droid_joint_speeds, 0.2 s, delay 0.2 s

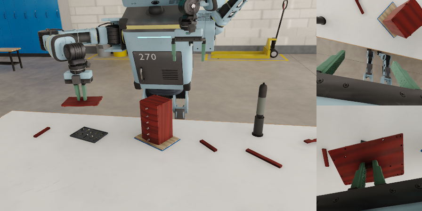R joints 117 57 -95 114 -91 87 46, 459 -278 174, 0 0 -100, -17 98 0, 17. L joints -2 142 46 128 131 -69 62, 356 189 333, 0 0 -100, 0 -100 0, 110. Torso joints 423. Base. Camera 1452 287 575, -90 -20 -38, -20 98 -4

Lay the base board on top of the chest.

[0.06, -0.58, 0.02, -0.16, 0.12, 0.03, 0.84, 1.00, -0.05, 0.01, -0.03, 0.02, -0.03, 0.05, 0.01, 0.00, 0.014, 0.000, 0.000, 0.00]
